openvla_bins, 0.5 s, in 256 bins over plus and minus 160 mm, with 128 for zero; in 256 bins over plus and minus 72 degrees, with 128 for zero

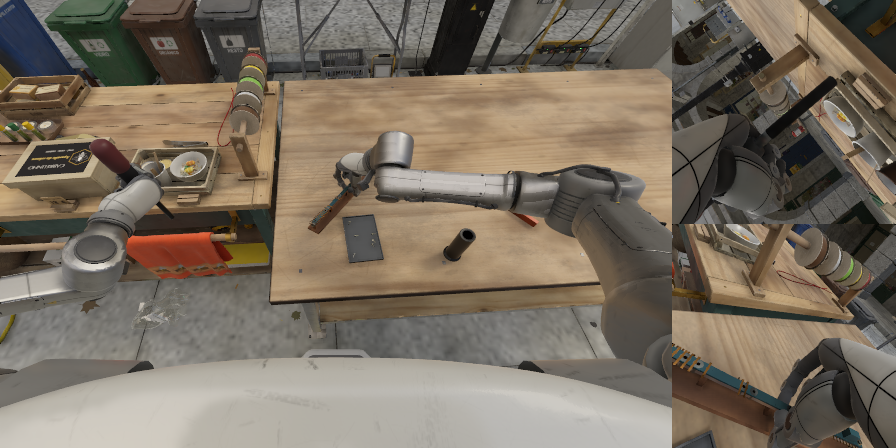R 37 -100 783, 0 53 85, -68 -62 39, 0, tips 18 43 121, 22 59 123, 7 49 68, -11 46 60. L -454 -104 584, -70 -56 44, -71 54 -45, 0, tips 24 -69 112, 22 -46 68, 6 -43 69, -10 -41 63. Base. Head 0 58. Camera 681, 0 -53 -85

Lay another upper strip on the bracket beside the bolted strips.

130 126 133 128 152 167 0 128 128 127 128 128 128 128 128 128 128 128 128 128 128 128 128 128 128 0 128 128 128 128 128 128 128 128 128 128 128 128 128 128 128 128 128
